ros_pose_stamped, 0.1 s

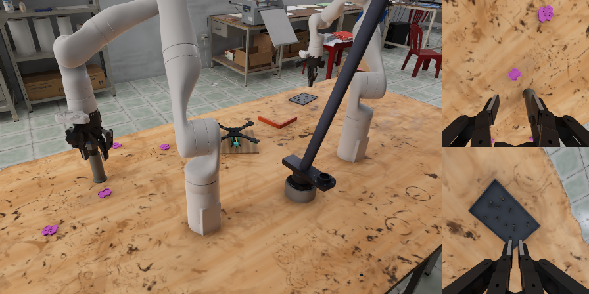R 564 -636 849, 0 0 -100, 83 -55 0, 8. L 355 536 916, 0 0 -100, 65 76 0, 54. Camera -542 664 1433, 72 -47 -52, -55 -84 0
right_pose: {position: {x: 0.5636, y: -0.6356, z: 0.8485}, orientation: {x: -0.882, y: -0.472, z: -0.002, w: 0.001}}
right_gripper: {position: 0.0082}
left_pose: {position: {x: 0.3545, y: 0.5360, z: 0.9159}, orientation: {x: -0.345, y: -0.938, z: 0.002, w: 0.001}}
left_gripper: {position: 0.0540}

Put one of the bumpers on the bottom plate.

right_pose: {position: {x: 0.5635, y: -0.6358, z: 0.8486}, orientation: {x: -0.881, y: -0.472, z: -0.002, w: 0.002}}
right_gripper: {position: 0.0091}
left_pose: {position: {x: 0.3541, y: 0.5353, z: 0.8971}, orientation: {x: -0.345, y: -0.939, z: 0.002, w: 0.001}}
left_gripper: {position: 0.0534}
